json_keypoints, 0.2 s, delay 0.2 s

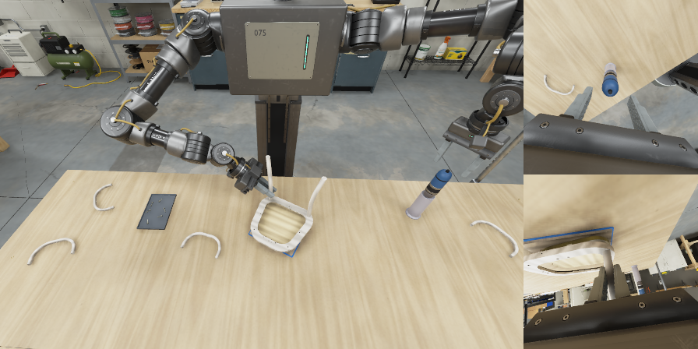R 410 -20 80, 20 77 -61, -96 27 3, 12. L 424 476 241, 0 0 -100, -77 -63 0, 64. Base. Camera 910 -15 713, -67 -5 -74, -5 100 -2
{"right": {"points": [386.7, -111.7, 152.9, 425.8, -24.0, 79.2, 394.7, -15.2, 80.2]}, "left": {"points": [424.1, 476.0, 360.6, 392.2, 449.2, 240.5, 456.7, 502.2, 240.6]}, "base": [0.0, 0.0, 0.000]}

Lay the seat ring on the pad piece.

{"right": {"points": [388.3, -112.1, 147.2, 420.2, -22.2, 73.7, 401.0, -16.8, 74.7]}, "left": {"points": [424.0, 475.9, 360.6, 392.1, 449.2, 240.5, 456.7, 502.2, 240.6]}}
